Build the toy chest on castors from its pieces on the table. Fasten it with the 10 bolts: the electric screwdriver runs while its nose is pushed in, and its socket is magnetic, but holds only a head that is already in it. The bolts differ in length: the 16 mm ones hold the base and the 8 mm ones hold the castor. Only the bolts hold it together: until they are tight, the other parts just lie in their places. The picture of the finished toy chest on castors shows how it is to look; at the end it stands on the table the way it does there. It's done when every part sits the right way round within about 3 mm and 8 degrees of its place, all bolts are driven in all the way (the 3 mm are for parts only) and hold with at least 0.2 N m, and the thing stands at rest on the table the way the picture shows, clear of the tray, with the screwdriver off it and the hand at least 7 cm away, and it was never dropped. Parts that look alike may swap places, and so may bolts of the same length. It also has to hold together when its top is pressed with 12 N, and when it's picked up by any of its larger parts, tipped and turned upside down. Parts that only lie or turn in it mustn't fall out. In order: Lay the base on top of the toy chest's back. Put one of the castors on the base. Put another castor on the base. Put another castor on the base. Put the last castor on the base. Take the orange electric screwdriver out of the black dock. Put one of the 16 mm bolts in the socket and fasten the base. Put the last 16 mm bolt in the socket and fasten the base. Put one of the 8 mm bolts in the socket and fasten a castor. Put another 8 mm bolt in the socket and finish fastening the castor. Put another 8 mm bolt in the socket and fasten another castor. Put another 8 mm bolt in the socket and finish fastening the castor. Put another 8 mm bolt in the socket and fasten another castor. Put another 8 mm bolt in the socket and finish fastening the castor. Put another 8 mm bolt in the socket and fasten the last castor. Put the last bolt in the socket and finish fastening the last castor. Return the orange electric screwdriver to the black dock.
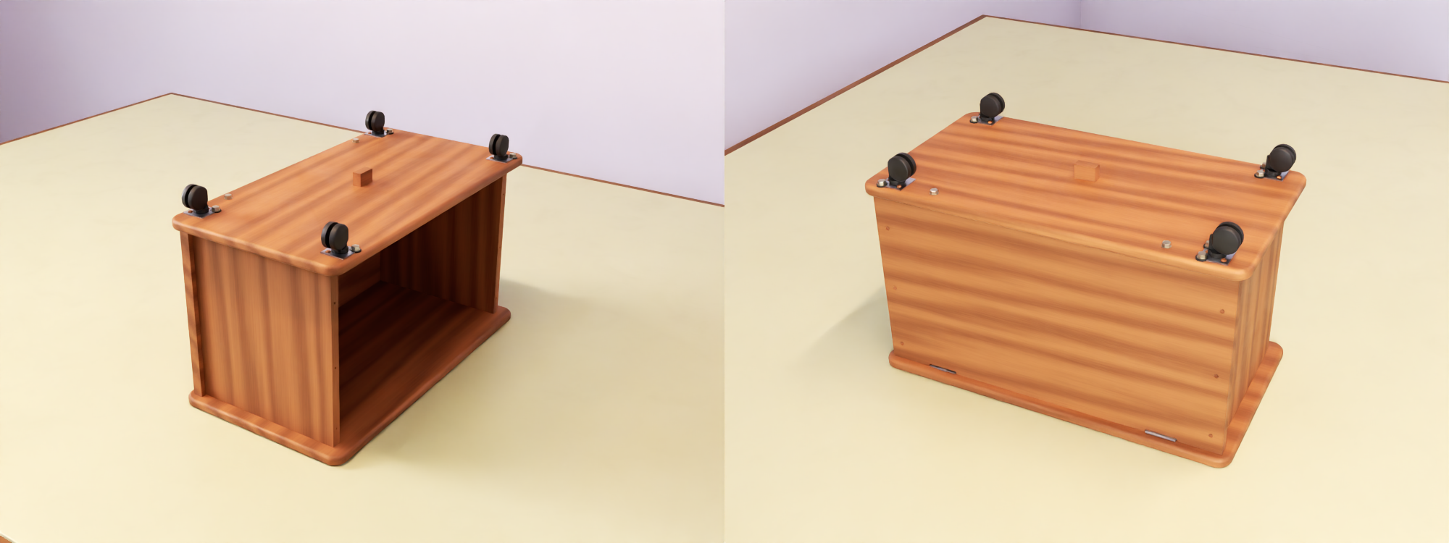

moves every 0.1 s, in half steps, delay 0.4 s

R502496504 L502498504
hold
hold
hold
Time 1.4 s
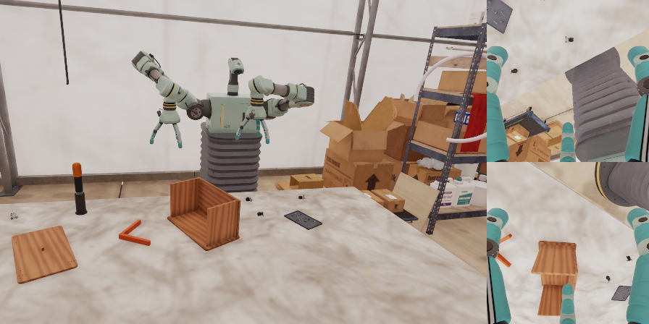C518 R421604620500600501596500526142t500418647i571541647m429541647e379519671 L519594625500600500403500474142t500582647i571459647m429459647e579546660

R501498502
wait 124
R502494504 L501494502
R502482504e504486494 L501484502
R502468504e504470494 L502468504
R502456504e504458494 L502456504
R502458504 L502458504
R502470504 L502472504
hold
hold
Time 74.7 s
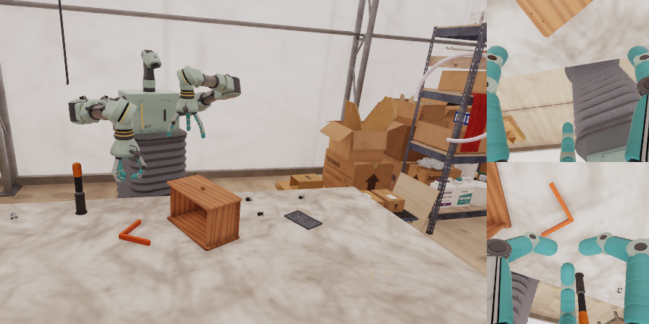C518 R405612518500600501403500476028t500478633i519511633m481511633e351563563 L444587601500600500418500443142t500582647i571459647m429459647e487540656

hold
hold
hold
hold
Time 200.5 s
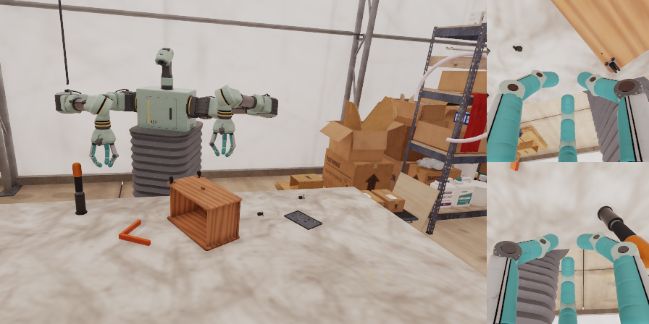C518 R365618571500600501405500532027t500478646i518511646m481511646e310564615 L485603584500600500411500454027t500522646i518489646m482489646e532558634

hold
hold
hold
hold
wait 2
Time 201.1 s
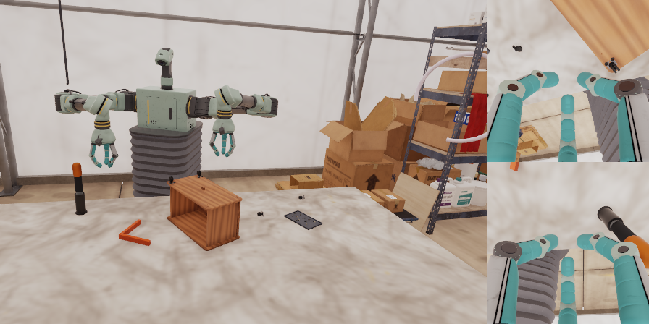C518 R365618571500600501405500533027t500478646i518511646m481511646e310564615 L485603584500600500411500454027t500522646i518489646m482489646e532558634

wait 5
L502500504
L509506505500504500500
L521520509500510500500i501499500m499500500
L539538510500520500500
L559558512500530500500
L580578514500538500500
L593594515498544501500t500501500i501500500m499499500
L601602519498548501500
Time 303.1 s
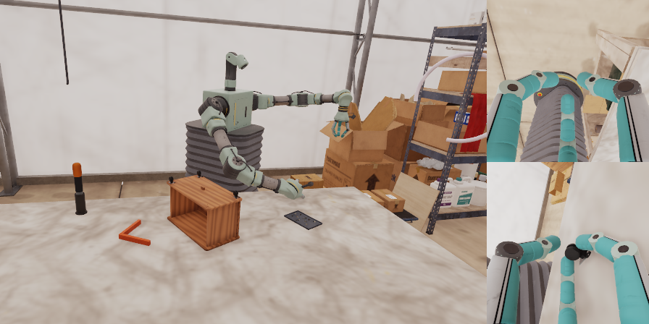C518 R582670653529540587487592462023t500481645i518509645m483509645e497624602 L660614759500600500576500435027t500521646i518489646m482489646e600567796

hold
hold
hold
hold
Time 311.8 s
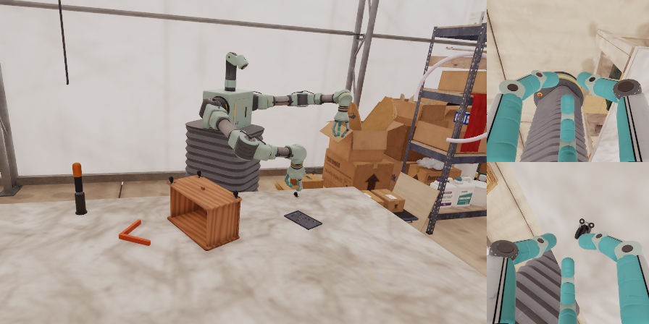C518 R580662651512591539435537434030t500476645i520511645m481511645e511596595 L660614759500600500576500435027t500521646i518489646m482489646e600567796

Rt500502500i498499500m502499500
R496498500t500502499i498499499m502499499
Rt500498501i502501502m497502502
hold
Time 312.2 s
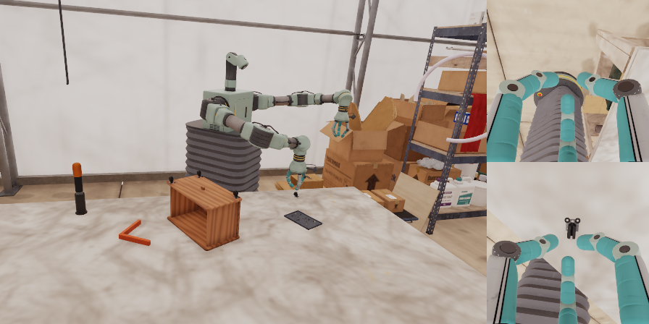C518 R580663652502600506419505442025t500479646i518510645m483510645e526587605 L660615759500600500576500435027t500521646i518489646m482489646e600567796

hold
hold
hold
Ri501500500
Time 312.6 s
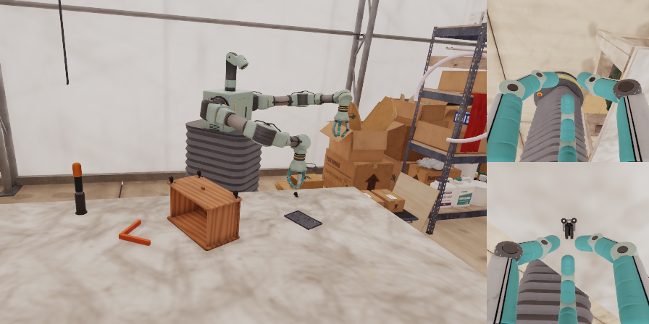C518 R580663651500600500417500444021t500480645i516509645m484509645e528586607 L660614759500600500576500435027t500521646i518489646m482489646e600567796

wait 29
R497498499
R497504499
R497512497501498502500
R497524497501496502500
R497532497501494502500
R497536497
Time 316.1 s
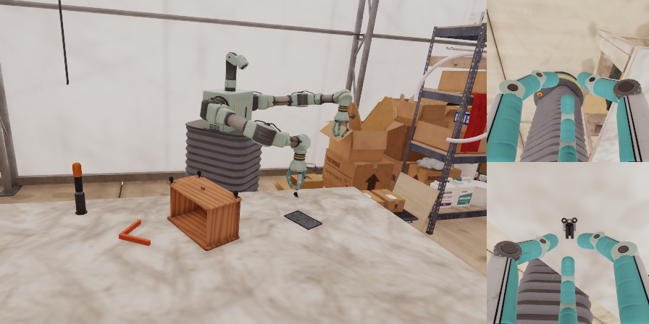C518 R580663652500600500417500444028t500478646i519511647m481511647e528586607 L660614759500600500576500435027t500521646i518489646m482489646e600567796

R497536499
R497530499
R496524500
R496518500
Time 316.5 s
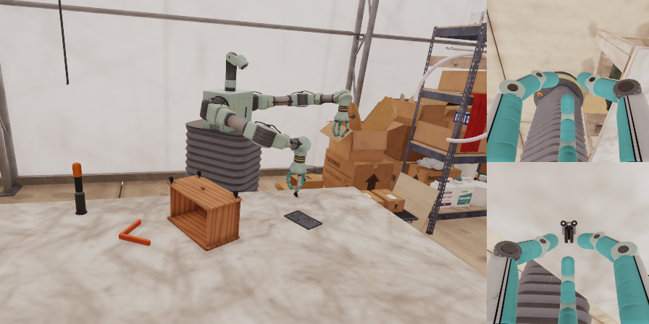C518 R580667651499600501418500442028t500478646i519511647m481511647e528587608 L660614759500600500576500435027t500521646i518489646m482489646e600567796

hold
R497504499
hold
hold
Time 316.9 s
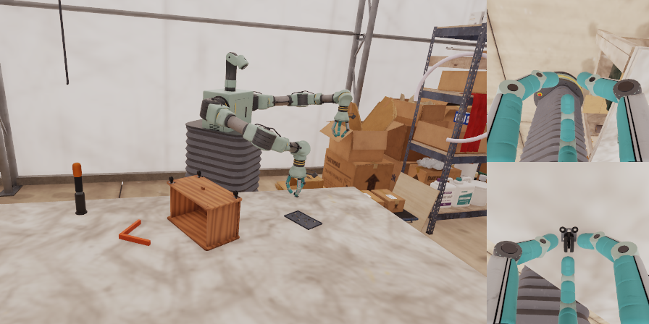C518 R580672651499600501419500442028t500478646i519511647m481511647e528591609 L660614759500600500576500435027t500521646i518489646m482489646e600567796

hold
R497498499
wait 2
Rt500501500i498499500m502499500
Rt500504499i494497498m506496498
Rt500505498i493496497m508495497
Rt500506497i492496496m508495496
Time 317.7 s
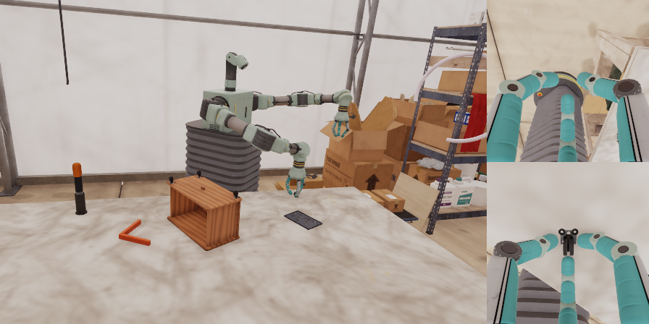C518 R580673651499600501419500442028t500478646i519511647m481511647e528592609 L660614759500600500576500435027t500521646i518489646m482489646e600567796

Rt500505498i494497497m506497497
hold
hold
hold
Rm502498499
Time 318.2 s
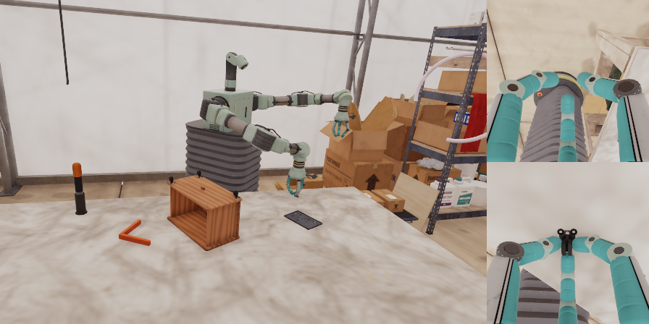C518 R580673651499600501419500442013t500483644i512507644m489506644e528592609 L660614759500600500576500435027t500521646i518489646m482489646e600567796

Ri497498499
hold
Rm503499499
Rt500503499
hold
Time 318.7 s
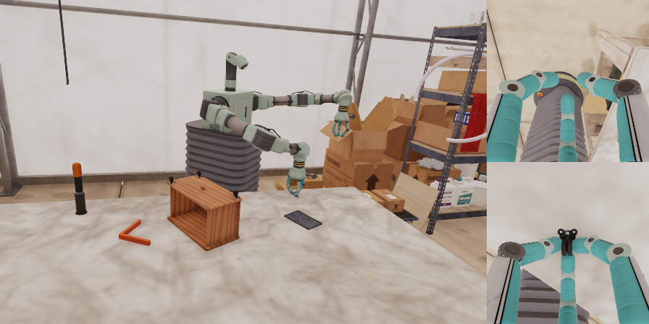C518 R580673651499600501419500442012t500484644i511507643m489506644e528592609 L660614759500600500576500435027t500521646i518489646m482489646e600567796

hold
hold
Rm503498499
hold
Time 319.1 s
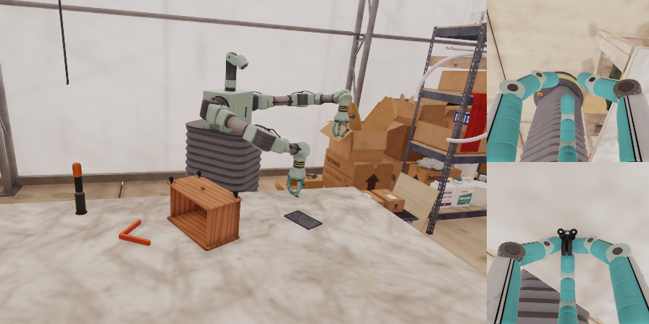C518 R580673651499600501419500442011t500484644i511507644m489506644e528592609 L660614759500600500576500435027t500521646i518489646m482489646e600567796

Ri497497499
hold
hold
Rt500503499i496498498
hold
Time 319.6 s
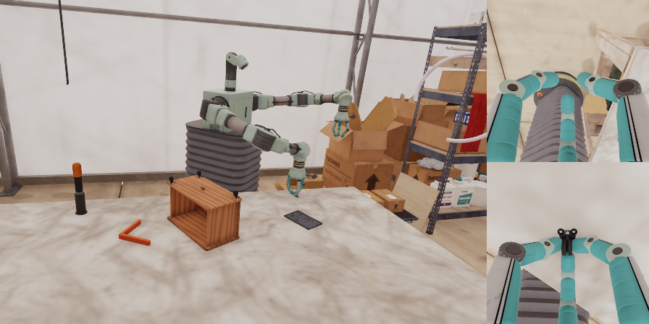C518 R580673651499600501419500442011t500485644i511507644m490506644e528592609 L660614759500600500576500435027t500521646i518489646m482489646e600567796

hold
Ri496497498
hold
hold
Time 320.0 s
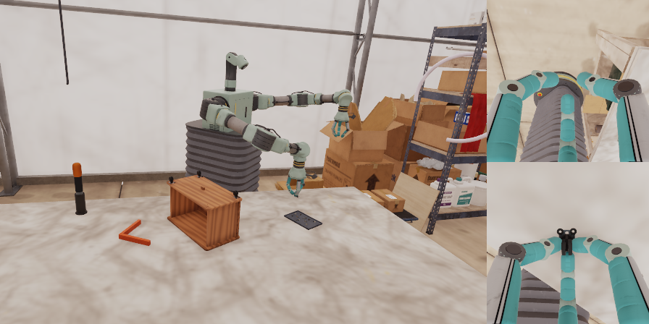C518 R580673651499600501419500442011t500484645i511506644m490506644e528592609 L660614759500600500576500435027t500521646i518489646m482489646e600567796

R497496499
R497490499
R495480498
R494466496
R490450491
R482434482
R472418468498502501500
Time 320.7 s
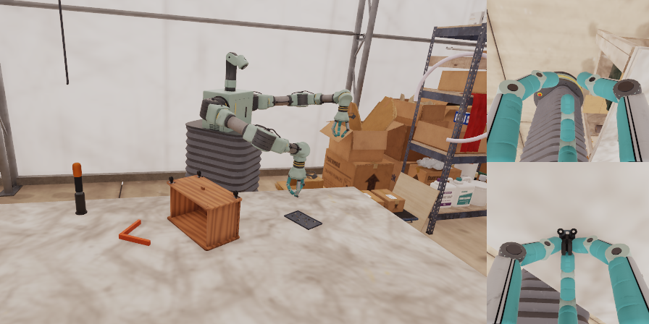C518 R580673651499600501419500442011t500484645i511507644m490506644e528592609 L660614759500600500576500435027t500521646i518489646m482489646e600567796

R459404454498504501500
R450396443500506500500
R443390437500508500500
R439388432
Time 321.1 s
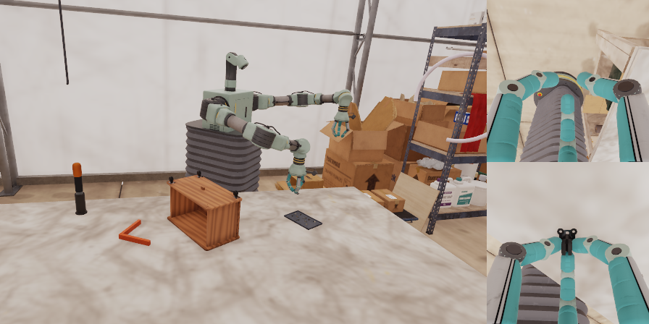C518 R579667650499600501419500442011t500484645i511507644m490506644e527588607 L660614759500600500576500435027t500521646i518489646m482489646e600567796

R438386429500506500500
R435386427500506500500
R438388429501508502500
R440390430501508502500
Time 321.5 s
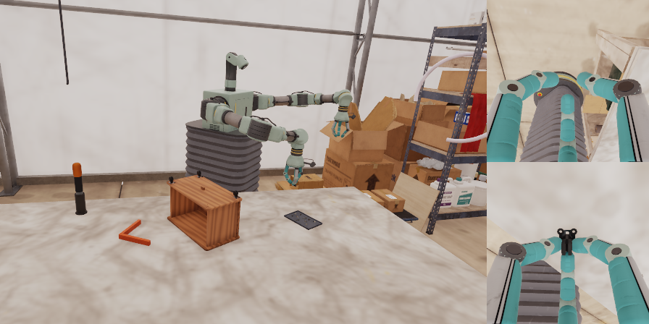C518 R573653643500600500417500444011t500484645i511507644m490506644e521577599 L660614759500600500576500435027t500521646i518489646m482489646e600567796

R439392428501508502500
R435400423500508500500
R430414416500508500500
R423434409500508500500
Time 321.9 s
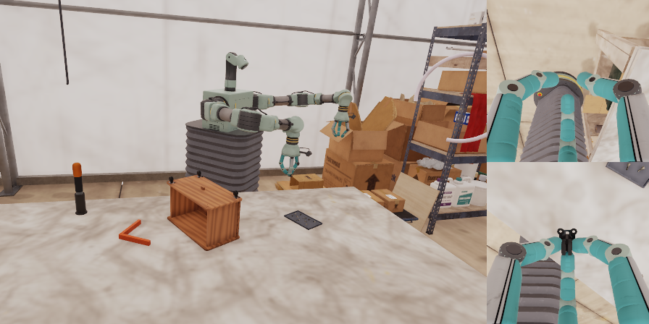C518 R564636632500600500415500447011t500484645i511507644m490506644e508566590 L660614759500600500576500435027t500521646i518489646m482489646e600567796

R415456401500510500500
R409476395501510502500
R407488391499510503500
R406496390499510503500
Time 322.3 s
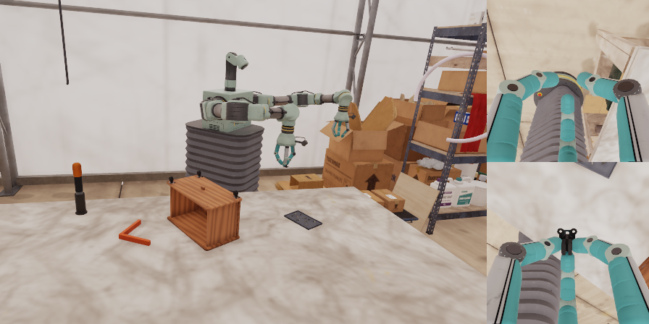C518 R556621620500600500413500450011t500484645i511507644m490506644e495557585 L660614759500600500576500435027t500521646i518489646m482489646e600567796

R407498391498510501500
R405500392500512500500m503499499
R405498392500512500500
R404496390500512500500
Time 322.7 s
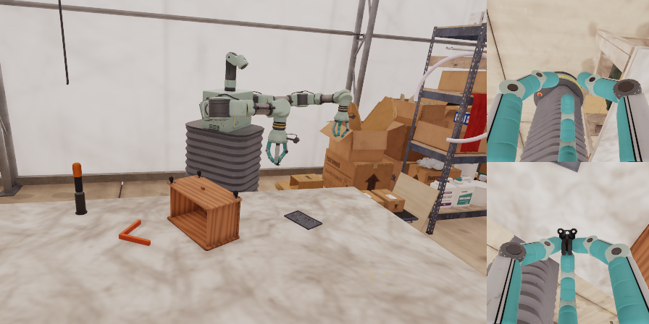C518 R543615605500600501411500455011t500484645i511507644m490506644e477555580 L660614759500600500576499435027t500521646i518489646m482489646e600567796

R407494391498510501500
R406496390498510501500
R406498390498510501500
R403498387500512500500
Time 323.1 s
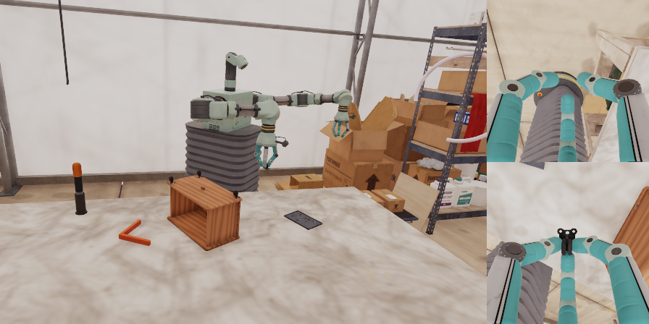C518 R530615588500600501408500460011t500485645i511507644m490506644e460557578 L660614759500600500576500435027t500521646i518489646m482489646e600567796

R402498385500512500500
R400498386500512500500
R401500387498510501500
R402500389498510501500
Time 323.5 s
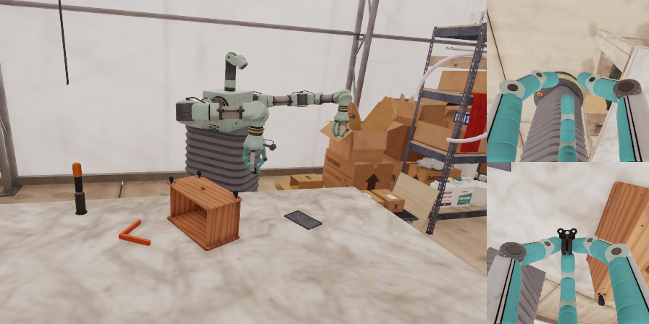C518 R516615572500600501406500465010t500485645i511507644m490506644e446560579 L660614759500600500576500435027t500521646i518489646m482489646e600567796

R403502391498510501500
R403504391498512501500
R403504393498512501500
R407506396498510501500e512490497
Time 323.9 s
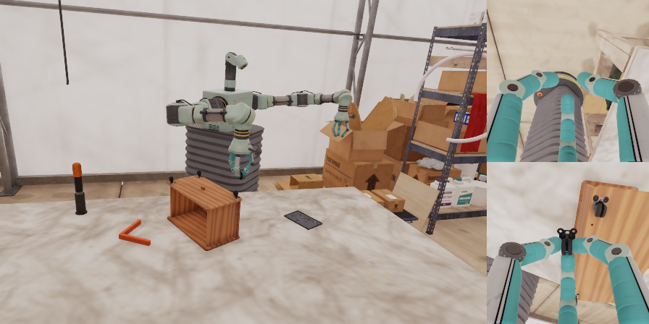C518 R502615554500600501404501471010t500485645i511507644m490506644e437564581 L660614759501600500576500435027t500521646i518489646m482489646e600567796

R417508405498510501500i497496498
R429514419498508501500
R447520440
R463524459498504501500
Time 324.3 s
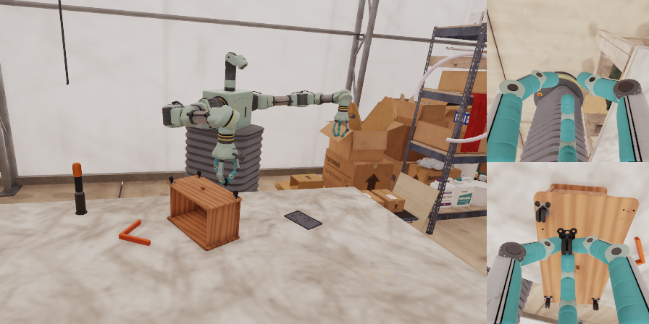C518 R488616537500600501403501476010t500485645i511507644m490506644e434565581 L660614759501600500576500435027t500521646i518489646m482489646e600567796

R480522478t500504499i496497498
R489518489
hold
R498502501
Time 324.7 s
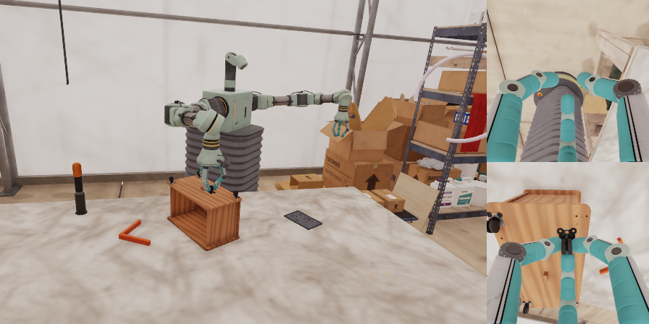C518 R477618523500600501402501481010t500484645i511506644m490506644e436564581 L660614759501600500576500435027t500521646i518489646m482489646e600567796

hold
hold
hold
hold
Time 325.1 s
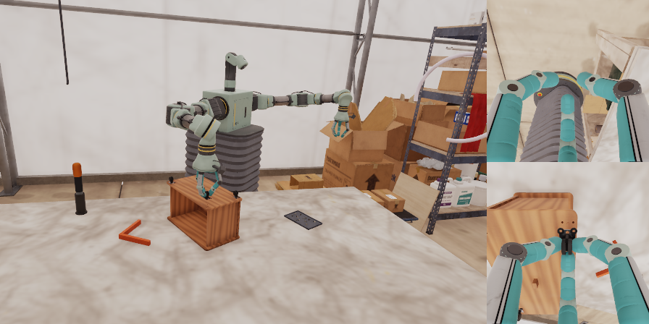C518 R474622520500600501402500481010t500485645i511506644m490506644e438565580 L660614759501600500576500435027t500521646i518489646m482489646e600567796

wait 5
Ri496498498m503498498
R499500503
R498506505
R498516505
R498522505
R497526503
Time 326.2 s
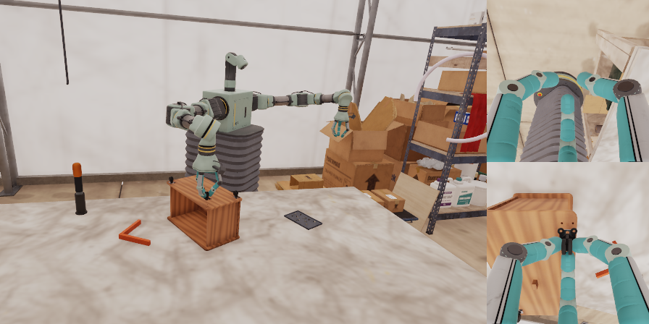C518 R475622520500600500402500481010t500485645i511507644m490506644e438565580 L660614759501600500576500435027t500521646i518489646m482489646e600567796

R497524503
R497518503
R500512504
R500506504
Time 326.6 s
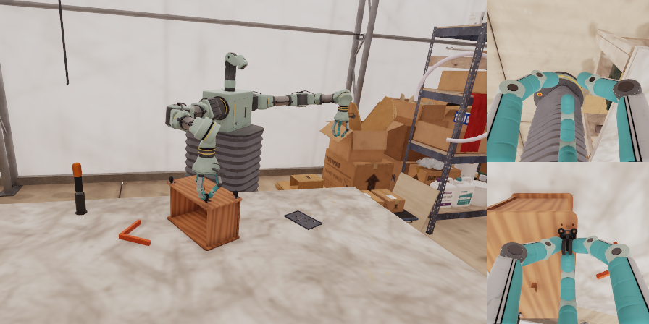C518 R474625520500600500402500482010t500485645i511507644m490506644e437565580 L660614759501600500576500435027t500521646i518489646m482489646e600567796

R499504503
hold
R499500503
R499500503
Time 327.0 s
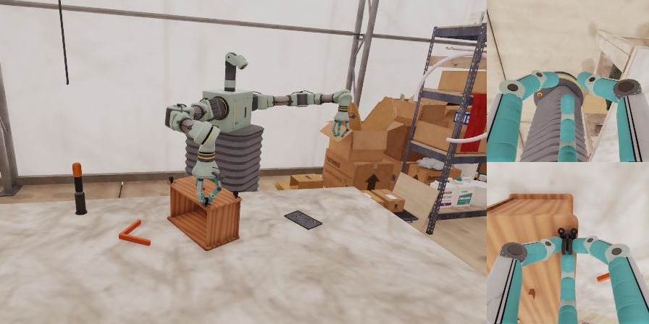C518 R474628520500600500402500482010t500485645i511507644m490506644e437567580 L660614759501600500576500435027t500521646i518489646m482489646e600567796

hold
R499500503
hold
hold
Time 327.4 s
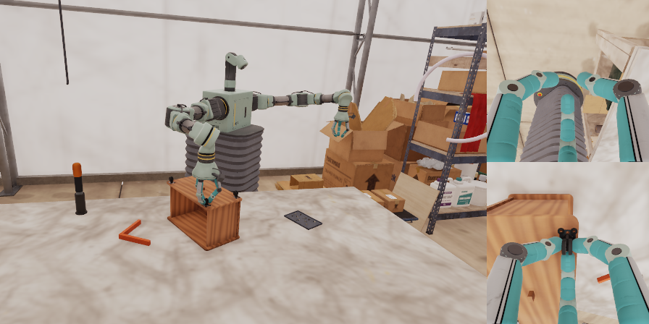C518 R474629520500600500402500482010t500485645i511507644m490506644e437567580 L660614759501600500576500435027t500521646i518489646m482489646e600567796

Rt500503499m503498499
Ri497497499
hold
Rt500502499i497498499m502499499
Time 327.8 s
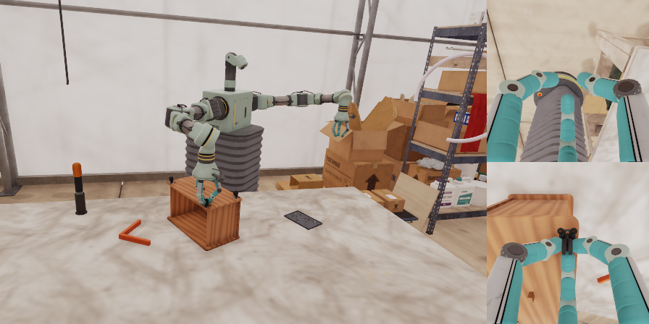C518 R474629520500600500402500481008t500486645i510506644m491505644e437567580 L660614759501600500576500435027t500521646i518489646m482489646e600567796

Rm502499499
Rt500502499m502499499e506520498
hold
Ri497497499
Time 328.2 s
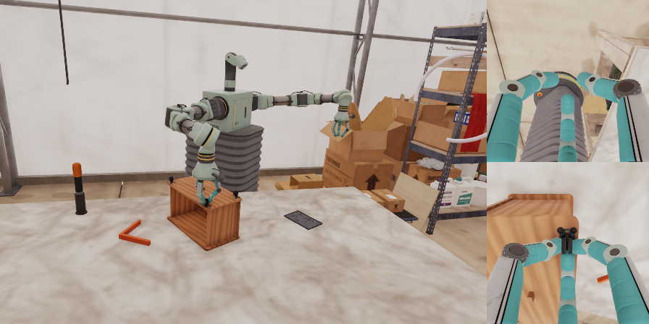C518 R474629520500600500402500482005t500487644i509506644m493504643e437567580 L660614759501600500576499435027t500521646i518489646m482489646e600567796

Rt500502500
hold
Rt500501500i500499499m499500500
Rt500498500i502500500m497502501
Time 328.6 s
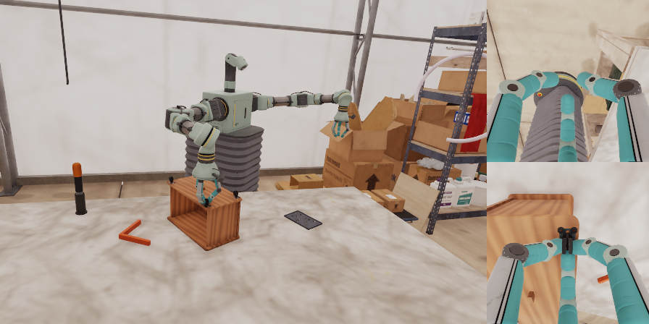C518 R474629521500600500402500481004t500488644i508506644m493504643e437569580 L660615759500600500576500435027t500521646i518489646m482489646e600568795

Rt500497501i504502501m495503502
hold
Rt500495501i506503502m494504502
Rt500495501i506502502m494503502
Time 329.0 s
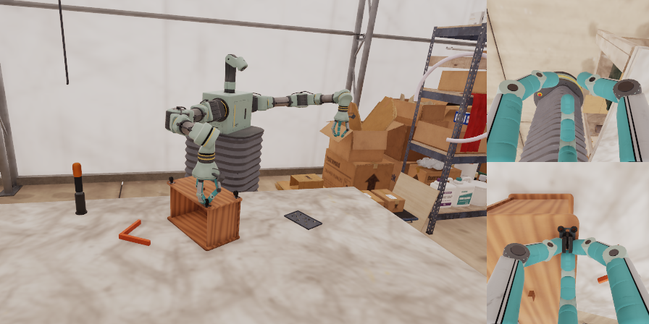C518 R474629520500600500402500481005t500488645i508506644m493504643e437570580 L660614759500600500576500435027t500521646i518489646m482489646e600568795

Ri505502501
Rm497502501
Rt500497500i503501500m497502500
R499490503
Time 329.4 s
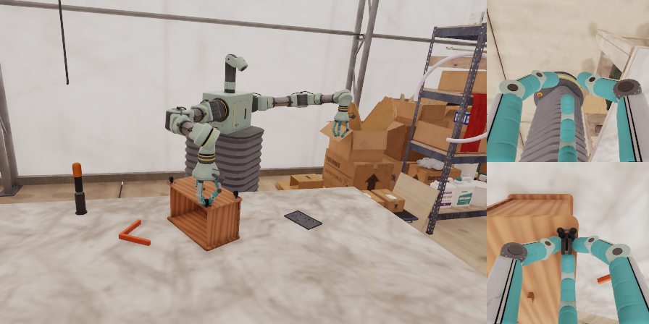C518 R474630520500600500402500481015t500483646i513509646m487508645e437570580 L660614759500600500576500435027t500521646i518489646m482489646e600568795

R499482503i502501500m498501500
R499466503
R499456503
R500454504
R498462505
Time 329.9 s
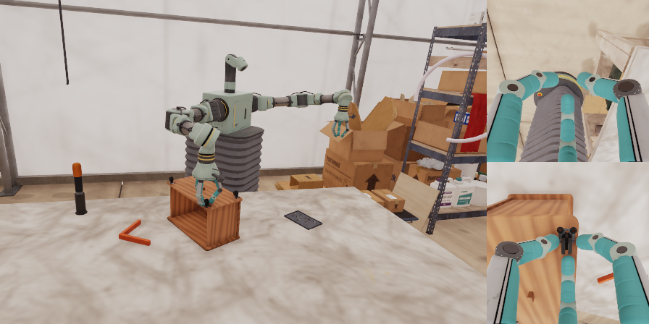C518 R474629520500600500402500481025t500479646i518510646m482510646e437570580 L660614759501600500576500435027t500521646i518489646m482489646e600568795

hold
R497486503
R499492503
hold
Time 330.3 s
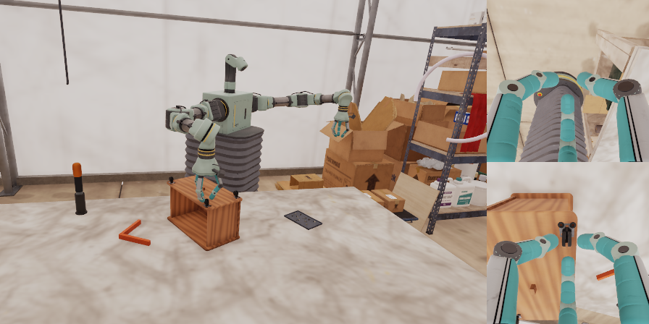C518 R474624520500600500402500481027t500478646i519511646m482511646e437568580 L660614759501600500576500435027t500521646i518489646m482489646e600568795

hold
hold
hold
hold
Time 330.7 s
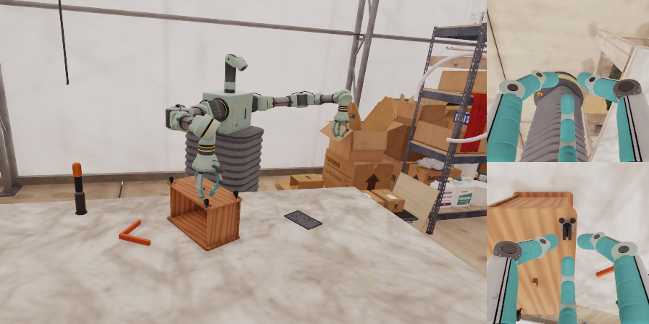C518 R474622521500600500402500481027t500478646i519511646m482511646e437568581 L660614759501600500576500435027t500521646i518489646m482489646e600568795

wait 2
R499502503500502500500
R501506502
R503516501500504500500
R504526500500504500500
R503532501500504500500
R501532502
R501524502
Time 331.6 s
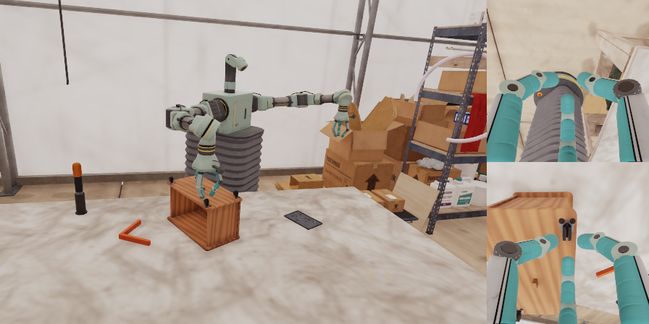C518 R474622520500600500402500482027t500478646i519511646m482511646e437568580 L660614759501600500576500435027t500521646i518489646m482489646e600568795

R499516503
hold
hold
R499498503
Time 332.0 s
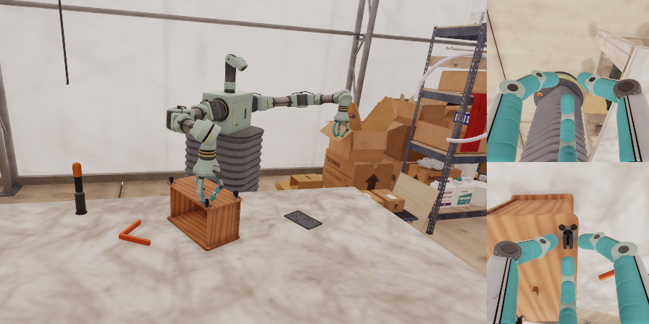C518 R475627520500600501401500484027t500478646i519511646m482511646e438569580 L660614759501600500576500435027t500521646i518489646m482489646e600568795

hold
hold
hold
Re506508498
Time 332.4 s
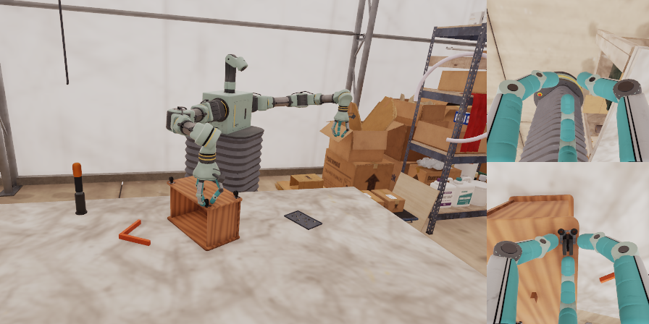C518 R475629520500600501401500484027t500478646i519511646m482511646e438570580 L660614759501600500576500435027t500521646i518489646m482489646e600568795

hold
Rt500503499i496497498m504497498
Rt500506498i492495497m508495497
hold
Rt500504499
Rt500503499i496498499m503498499
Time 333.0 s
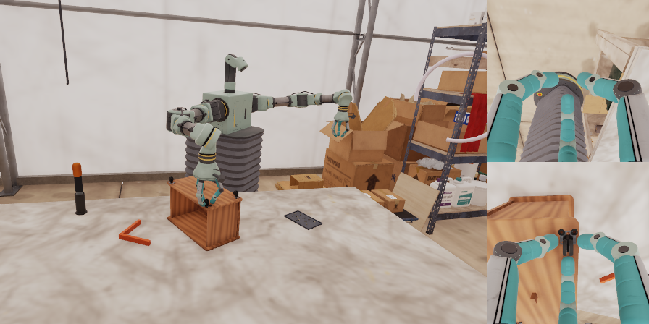C518 R475629520500600501401500484027t500478646i519511646m482511646e438570580 L660614759501600500576500435027t500521646i518489646m482489646e600568795

Rt500496502i505503503m495503503
Rt500499501i501501501m499501501
Rt500502499i496498498m504498498
Rt500505498i494496497m506496497
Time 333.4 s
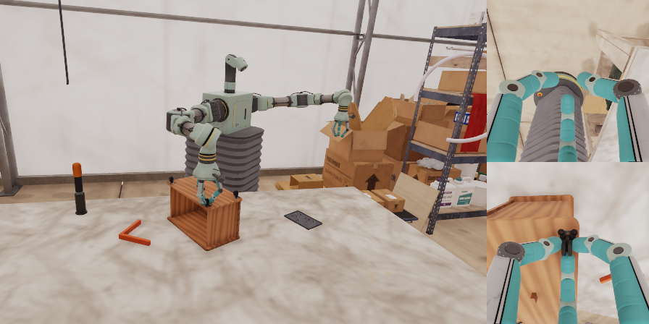C518 R475629520500600501401500484013t500484645i512507644m489506644e438571580 L660614759501600500576500435027t500521646i518489646m482489646e600568795

Rt500502499i497498499m503498499
Rt500503499i496498499m503498499
hold
hold
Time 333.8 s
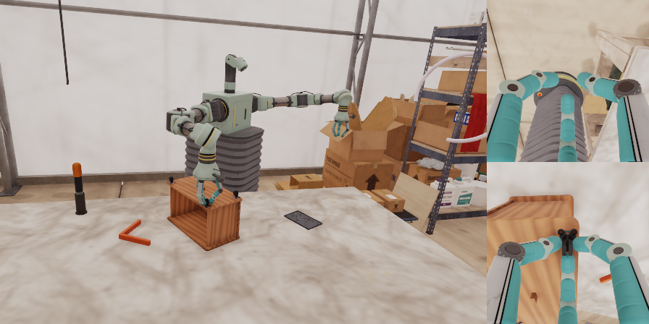C518 R475629520500600501401500484013t500484645i512507644m489507644e438571580 L660614759501600500576500435027t500521646i518489646m482489646e600568795

Rt500503499i496497498m504498499
hold
hold
hold
